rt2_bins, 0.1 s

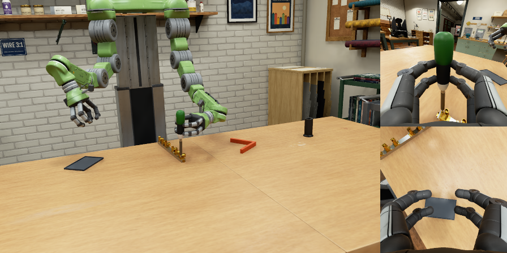R 502 -337 942, 22 36 -91, 86 -51 0, 40, tips 18 -28 130, 18 28 131, -18 28 131, -18 -28 131. L 641 -3 909, 48 -88 -4, -87 -48 10, 22, tips 19 18 145, 18 -20 145, -18 -19 146, -18 18 146. Base. Camera 1858 -417 1242, -91 34 -25, 36 93 -5

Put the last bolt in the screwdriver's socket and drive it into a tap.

0 128 128 128 128 128 128 174 128 128 128 128 128 128 128 128 128 128 128 128 128 128 128 128 128 128 241 128 128 128 128 128 128 128 128 128 128 128 128 128 128 128
